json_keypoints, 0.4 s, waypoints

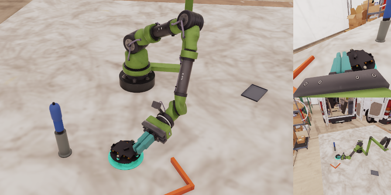R 485 83 60, 80 -55 -23, -57 -82 0, 6. Camera 1184 208 787, -80 -11 -59, -13 99 0
{"arm": {"points": [389.0, 149.3, 87.6, 492.4, 93.5, 60.1, 477.5, 72.0, 60.2]}}

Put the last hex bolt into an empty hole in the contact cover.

{"arm": {"points": [389.0, 149.3, 86.0, 490.7, 91.0, 58.5, 479.2, 74.4, 58.6]}}
